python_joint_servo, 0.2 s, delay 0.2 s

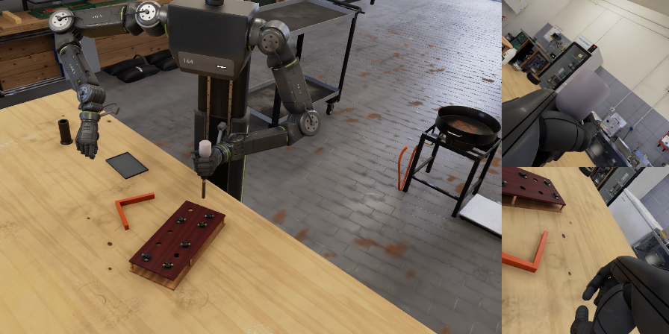R joints 40 80 -79 124 25 -37 58, 401 -292 901, 0 0 -100, 97 26 0, 2, tips 14 29 90, 15 50 92, 5 37 62, -8 34 55, -18 33 50. L joints 1 31 -39 112 -78 -25 -172, 495 67 1030, 55 -83 7, -82 -55 -13, 0, tips 30 -55 85, 17 -31 59, 5 -29 59, -8 -26 56, -18 -25 53. Torso joints 818. Base. Camera 1535 451 1787, -81 -15 -57, -24 97 8
right.servo_j([0.696, 1.403, -1.376, 2.160, 0.438, -0.648, 1.015])
right.gripper.move(0.002)
right.move_thumb(0.014, 0.029, 0.090)
right.move_index(0.015, 0.050, 0.092)
right.move_middle(0.005, 0.037, 0.062)
right.move_ring(-0.008, 0.034, 0.055)
right.move_little(-0.018, 0.033, 0.050)
left.servo_j([0.025, 0.545, -0.674, 1.963, -1.370, -0.428, -3.009])
left.gripper.move(0.000)
left.move_thumb(0.030, -0.055, 0.085)
left.move_index(0.017, -0.031, 0.059)
left.move_middle(0.005, -0.029, 0.059)
left.move_ring(-0.008, -0.026, 0.056)
left.move_little(-0.018, -0.025, 0.053)
torso.move(0.818)
base.move(0.000, 0.000, 0.000)

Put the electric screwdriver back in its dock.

right.servo_j([0.695, 1.404, -1.376, 2.161, 0.436, -0.646, 1.017])
right.move_thumb(0.015, 0.029, 0.090)
left.servo_j([0.025, 0.547, -0.676, 1.966, -1.357, -0.429, -3.023])
left.move_thumb(0.029, -0.058, 0.083)
left.move_index(0.018, -0.039, 0.046)
left.move_middle(0.005, -0.037, 0.048)
left.move_ring(-0.009, -0.035, 0.043)
left.move_little(-0.018, -0.033, 0.039)
base.move(0.000, -0.007, -0.111)
